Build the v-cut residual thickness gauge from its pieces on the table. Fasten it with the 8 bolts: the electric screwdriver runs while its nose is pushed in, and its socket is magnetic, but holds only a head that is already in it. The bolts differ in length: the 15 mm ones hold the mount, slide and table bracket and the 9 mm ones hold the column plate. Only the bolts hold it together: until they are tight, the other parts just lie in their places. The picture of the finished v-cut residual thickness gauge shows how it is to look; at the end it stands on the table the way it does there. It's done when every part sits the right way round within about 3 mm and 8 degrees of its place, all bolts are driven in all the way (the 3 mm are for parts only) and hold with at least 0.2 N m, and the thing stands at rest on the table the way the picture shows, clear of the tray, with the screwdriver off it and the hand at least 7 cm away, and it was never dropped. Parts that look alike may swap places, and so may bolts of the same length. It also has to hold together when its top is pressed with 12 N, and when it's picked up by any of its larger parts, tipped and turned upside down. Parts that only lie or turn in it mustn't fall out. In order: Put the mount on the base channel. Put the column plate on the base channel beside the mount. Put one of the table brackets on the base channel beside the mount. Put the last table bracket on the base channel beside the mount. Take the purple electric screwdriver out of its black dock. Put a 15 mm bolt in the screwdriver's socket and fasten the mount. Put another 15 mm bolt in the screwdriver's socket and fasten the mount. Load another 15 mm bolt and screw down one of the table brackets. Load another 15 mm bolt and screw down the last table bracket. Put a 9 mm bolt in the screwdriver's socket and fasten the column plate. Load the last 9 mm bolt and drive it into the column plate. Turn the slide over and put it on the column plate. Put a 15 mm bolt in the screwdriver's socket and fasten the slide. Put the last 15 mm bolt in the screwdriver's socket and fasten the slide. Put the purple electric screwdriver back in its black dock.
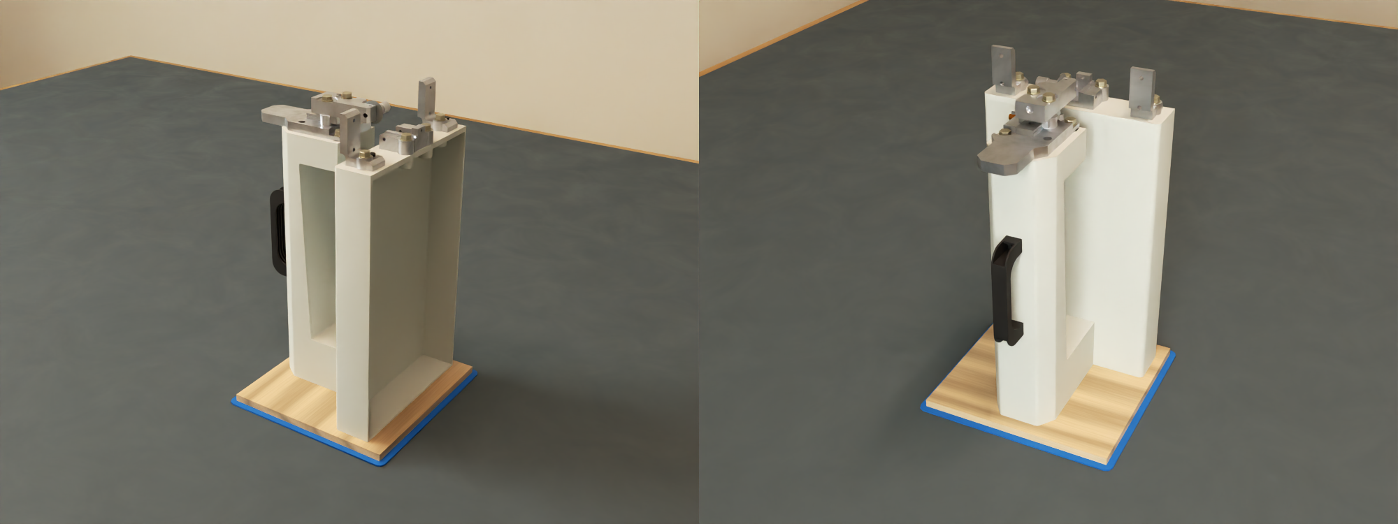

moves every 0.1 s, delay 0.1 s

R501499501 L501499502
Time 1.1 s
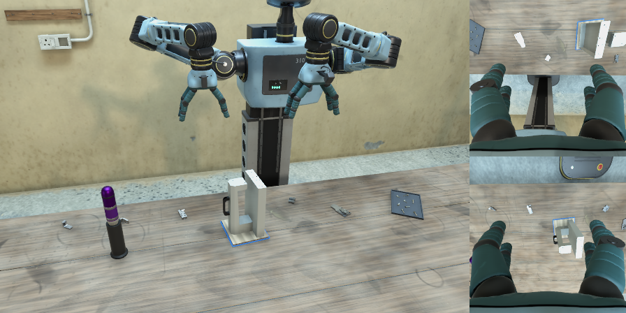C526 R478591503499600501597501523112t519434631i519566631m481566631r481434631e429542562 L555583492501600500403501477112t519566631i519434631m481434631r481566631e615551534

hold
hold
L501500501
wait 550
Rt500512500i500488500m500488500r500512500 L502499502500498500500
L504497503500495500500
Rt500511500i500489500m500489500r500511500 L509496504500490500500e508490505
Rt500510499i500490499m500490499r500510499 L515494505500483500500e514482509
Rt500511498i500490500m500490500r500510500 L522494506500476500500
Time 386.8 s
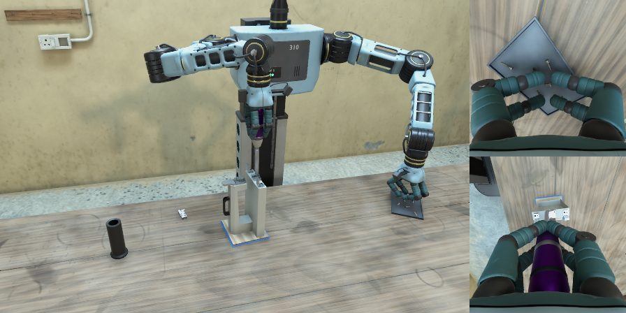C526 R517595478501600500523499403000t519493629i519505630m481511630r481488631e450556511 L645668507499600497447502585005t519510608i519490609m481489609r481511609e660572571

hold
hold
hold
hold
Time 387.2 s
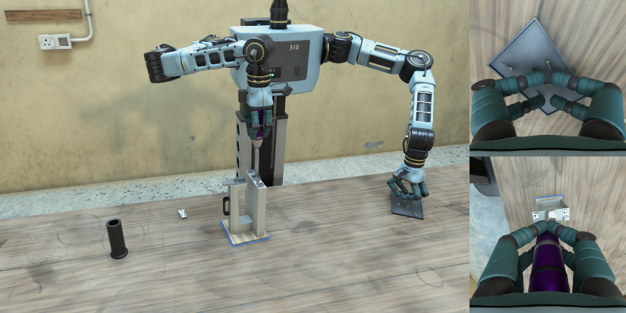C526 R517595478501600500523499403000t519493629i519505630m481511630r481488631e450556511 L645668507499600497447502585005t519510608i519490609m481489609r481511609e660572571

hold
hold
hold
hold
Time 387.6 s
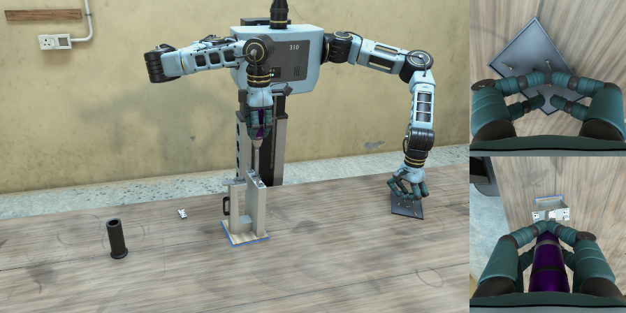C526 R517595478501600500523499403000t519493629i519505630m481511630r481488631e450556511 L645668507499600497447502585005t519510608i519490609m481489609r481511609e660572571

hold
hold
hold
hold
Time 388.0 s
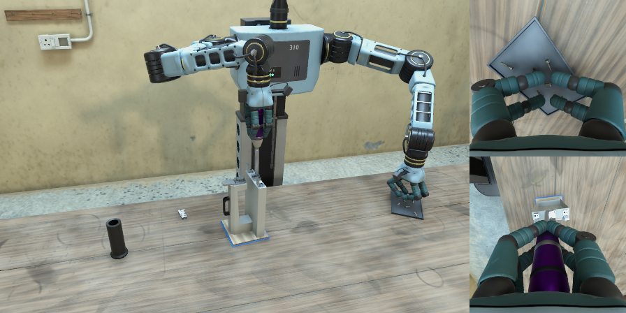C526 R517595478501600500523499403000t519493629i519505630m481511630r481488631e450556511 L645668507499600497447502585005t519510608i519490609m481489609r481511609e660572571

hold
hold
hold
hold
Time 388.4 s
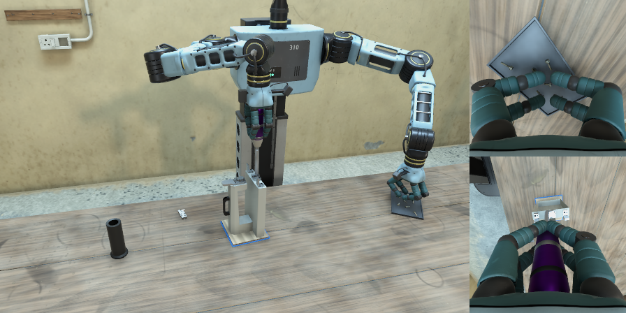C526 R517595478501600500523499403000t519493629i519505630m481511630r481488631e450556511 L645668507499600497447502585005t519510608i519490609m481489609r481511609e660572571

hold
hold
hold
hold
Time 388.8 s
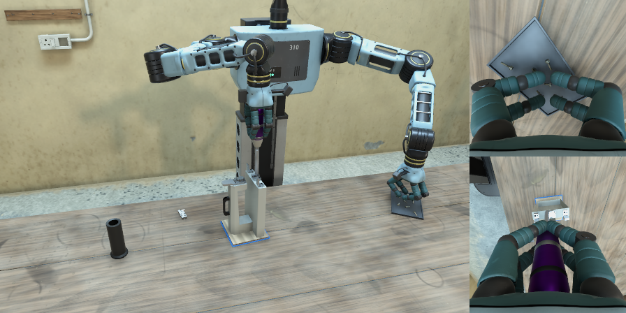C526 R517595478501600500523499403000t519493629i519505630m481511630r481488631e450556511 L645668507499600497447502585005t519510608i519490609m481489609r481511609e660572571

hold
hold
hold
hold
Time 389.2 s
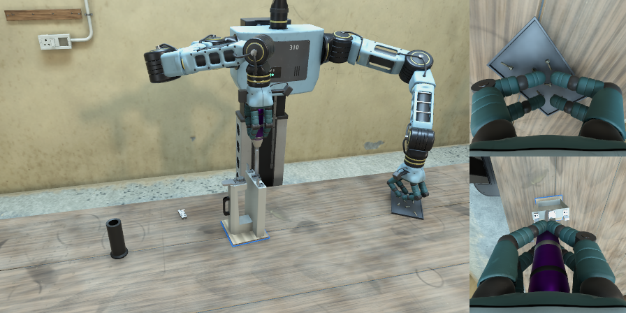C526 R517595478501600500523499403000t519493629i519505630m481511630r481488631e450556511 L645668507499600497447502585005t519510608i519490609m481489609r481511609e660572571

hold
hold
hold
hold
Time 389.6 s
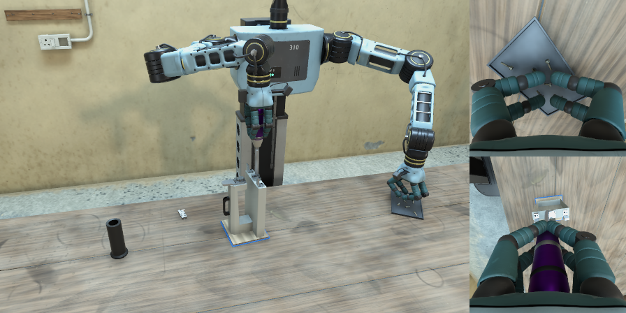C526 R517595478501600500523499403000t519493629i519505630m481511630r481488631e450556511 L645668507499600497447502585005t519510608i519490609m481489609r481511609e660572571

hold
hold
hold
hold
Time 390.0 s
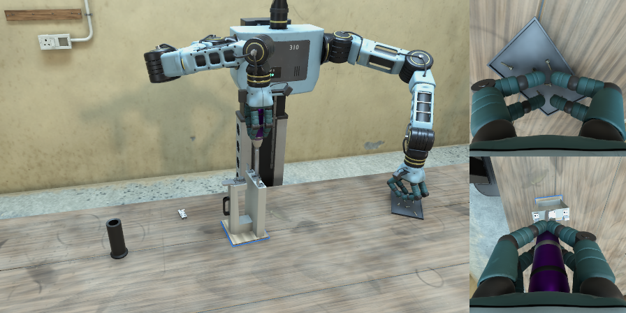C526 R517595478501600500523499403000t519493629i519505630m481511630r481488631e450556511 L645668507499600497447502585005t519510608i519490609m481489609r481511609e660572571

hold
hold
R499502501 L499500501
R499501501 L499503501
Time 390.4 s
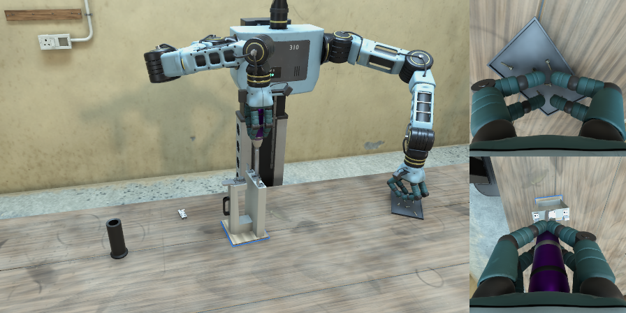C526 R517595478501600500523499403000t519493629i519505631m481511630r481488631e450556511 L645668507499600497447502585005t519510608i519490609m481489609r481511609e660572571

R499498501 L498507501500499500500
R499494501 L498512501500498500500
R499491501 L497514501
R499486501r500515493 L498514502
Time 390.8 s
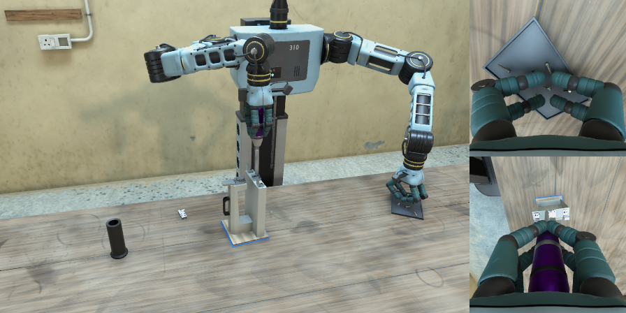C526 R517594478501600500523500403000t519494629i519505631m481511630r481488631e450556511 L645671507499600497446502584005t519510608i519490609m481489609r481511609e660573570

R499482502 L499511502
R500483502 L499509502
R500486502 L500507501
R500490501 L500505501t500501501i500499501
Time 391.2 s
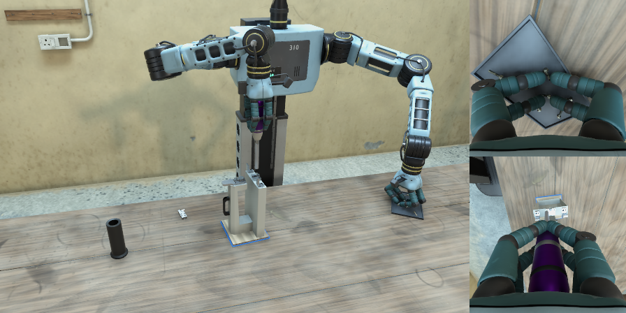C526 R517589478501600500523500403000t520494629i519505631m481511630r481488631e450554511 L645675507499600497445502584005t519510608i519490609m481489608r481510608e659575569

hold
R500497500 L500504501i500499501m500499502r500501502
Lr500502502
hold
Lt500496501i500504501m500503502r500497502
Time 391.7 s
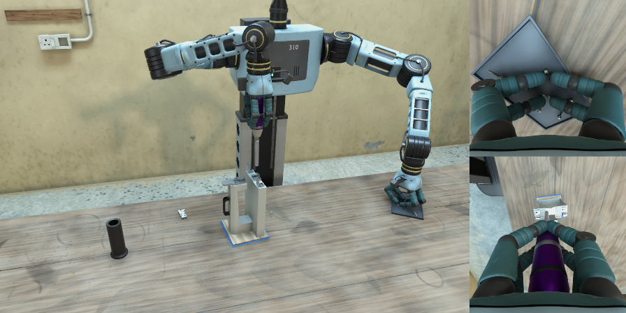C526 R517587478502600500523500403000t520494629i519505631m481511630r481488631e451554510 L645675507499600497445502584004t519510608i519490608m481490608r481510608e658575568

hold
Lt500496501i500504501m500504502r500496502
Lt500497501i500504501m500504502r500496502
Lt500499499i500503498m500502499r500498499
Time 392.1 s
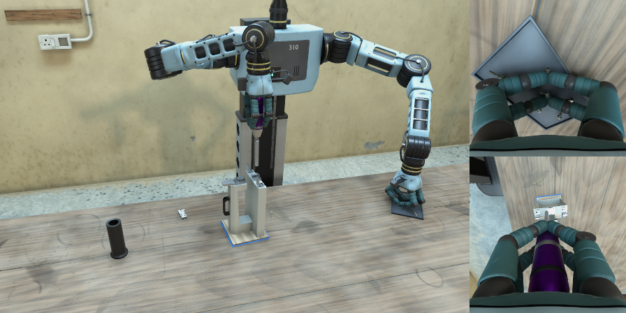C526 R517587478501600500523500403000t520494629i519505631m481511630r481488631e451554510 L645675507499600497445502584000t519506609i519493609m481493608r481507608e658575568

Lt500499498m500502498r500498498
Lt500497498i500504497m500504498r500496498
Li500503499r500497499
Lt500498500
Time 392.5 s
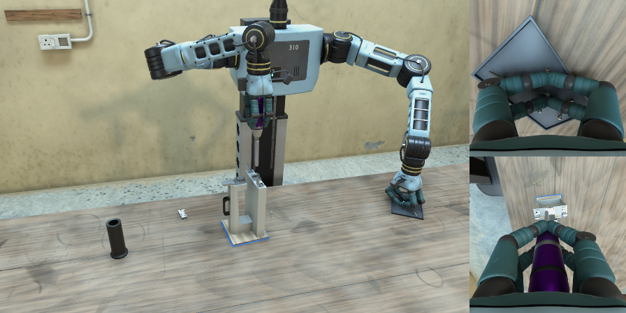C526 R517587478501600500523500403000t520494629i519505631m481511630r481488631e451554510 L645675507499600497445502584000t519505607i519495608m481494607r481506607e658575568

L500503502m500503499
L500498502
L499493502
L499490502
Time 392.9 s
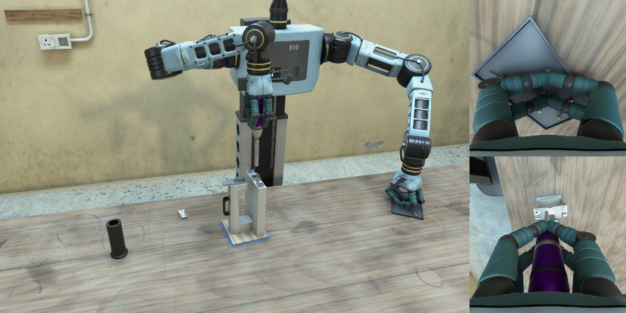C526 R517587477501600500523500403000t520494629i519505631m481511630r481488631e451554510 L645674507499600497445502584000t519505608i519495608m481494608r481506608e659575569

L499488501t500498499i500504498m500504498r500496498
Lt500497498i500504497m500505497r500495497
R499498502
Lt500496497i500505496m500506496r500494496
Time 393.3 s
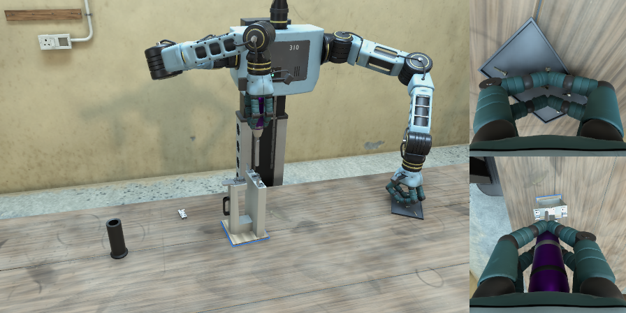C526 R517587478501600500523500403000t520494629i519505631m481511630r481488631e451554511 L645671507499600497445502584000t519505608i519495608m481494608r481506608e659573570

Li500506496
L500499501i500506495m500507495r500493495
Lt500495497i500507495
Lt500495496i500508494m500508494r500492494
hold
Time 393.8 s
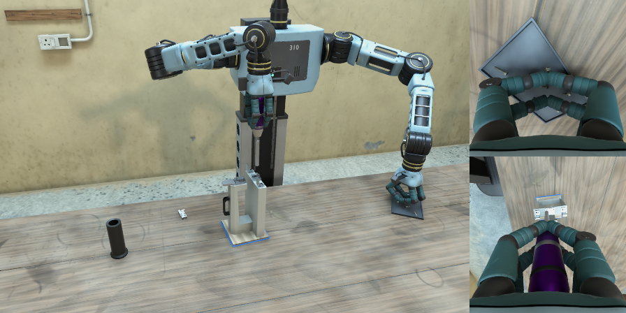C526 R517587478501600500523500403000t520494629i519505631m481511630r481488631e451554511 L645671507499600497445502584000t519505608i519496608m481495608r481505608e659573570

Lt500494495i500509493m500509493r500491493
hold
Lt500496497i500506495m500506496r500494496
Lt500498499i500503498m500503498r500497498
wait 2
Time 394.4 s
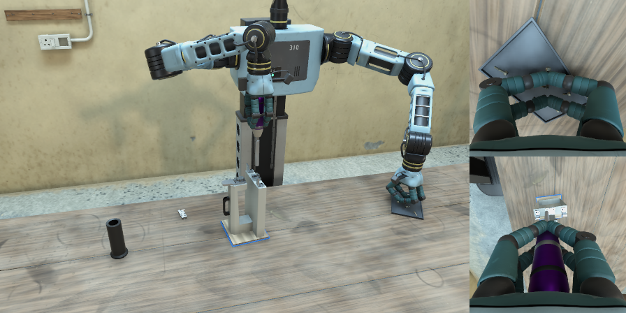C526 R517587478501600500523500403000t520494629i519505631m481511630r481488631e451554511 L645671507499600497445502584000t519505608i519496608m481494608r481506608e659573570

hold
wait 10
L499498501
R499499500500500498500 L499494500
R499500499501500495500 L497487499500501500500
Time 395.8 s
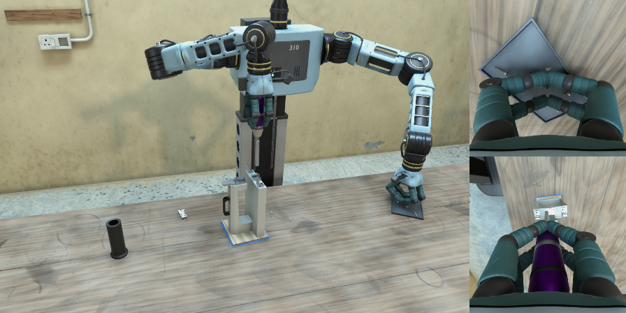C526 R517587478502600500523500403000t520494629i519505631m481511630r481488631e451554511 L645671507499600497445502584000t519505609i519496609m481494608r481506608e659573570

R499501497502500490500 L491476497500502500500
R498502496503500486500 L485466495500503499500
R497504494504501482500 L478458493501504499500
R497506492504500479500 L472454491501505499500
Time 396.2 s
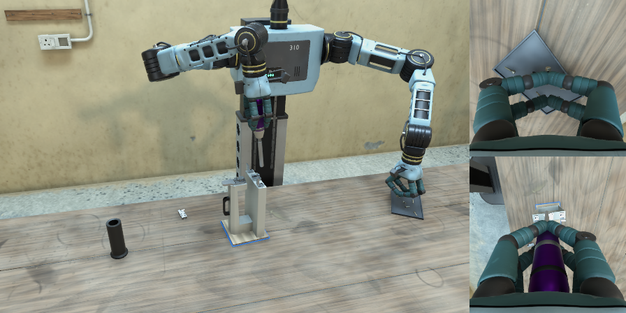C526 R517588476513599503523499403000t520494629i519505631m481511630r481488631e448555512 L642663506500600497447502585000t519505609i519496609m481494608r481506608e660571571

R497508492504500477500 L466452488501506499500
R497509492504500477500 L462452486501506499500e493483482
R497509492505501477500 L459454485501506499500
R497509492505501477500 L457457484501506498500
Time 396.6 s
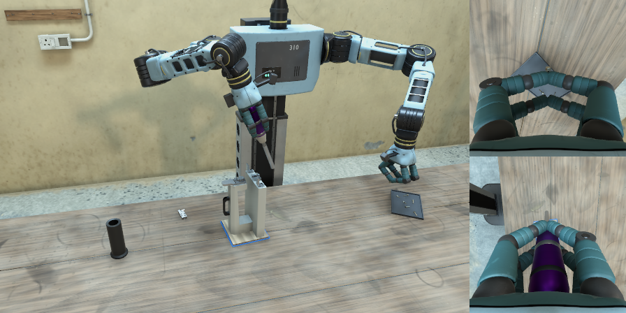C526 R517591473538592508523499403000t519494629i519505631m481511630r481488631e441561516 L630647501501600498453502588000t519505609i519496609m481494608r481506608e660566568

R498510493505500476500 L455460483501506498500
R498511493504500476500 L454462482501506499500
R499511492504500477500 L453463481501505499500
R499511492505501477500 L453465481501505499500
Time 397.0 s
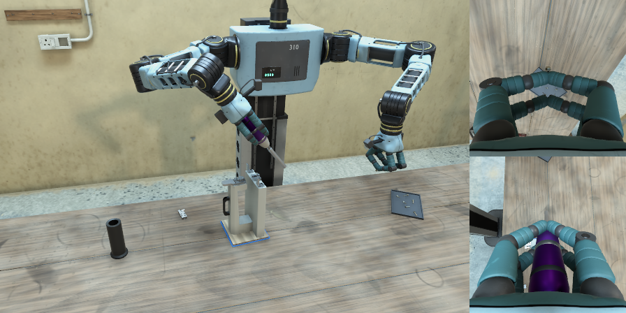C526 R518595470565575513522498402000t519494629i519505631m481511630r481488631e435567522 L613631494503600499460502592000t519505609i519496609m481494608r481506608e653560556

R499510493505501477500 L453465481500505499500
R498511494505501477500e497514506 L452466483500506499500
R499511494504500477500 L451467483500506499500
R499512495505500477500 L451468482500506499500
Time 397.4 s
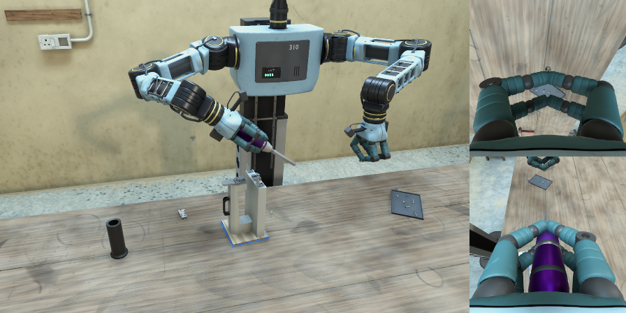C526 R518598467583554517521499402000t519494629i519505631m481511630r481488631e434572525 L596620487504600499466502594000t519505609i519496609m481494608r481506608e643556545

R499513496505500477500 L450471481501506499500e456486471
R500513496505500477500 L450473480501506499500
R500513497504500477500 L451477481500505499500i500504497m500504497r500496497
R501513498505500478500e516534500 L454480483500505500500t500497498m500505497r500495497
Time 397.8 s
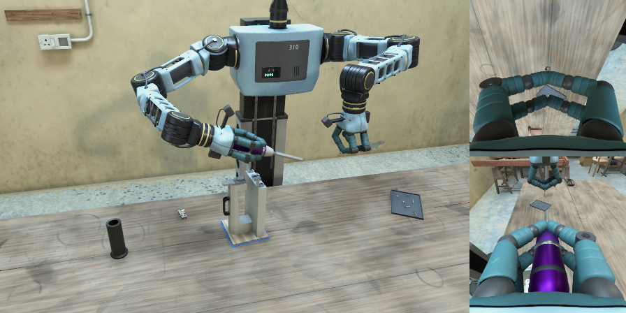C526 R518602465594528520521499402000t519494629i519505631m481511630r481488631e436580525 L579610480506600501473501596000t519505609i519496609m481494608r481506608e627551536

R503513499504500479500 L462487486499504500500i500505496
R505512500504500482500e520535501 L471492490500503500500m500506496r500494496
R508509501503500486500 L481496494499502500500
R509505503502500490500 L489498497
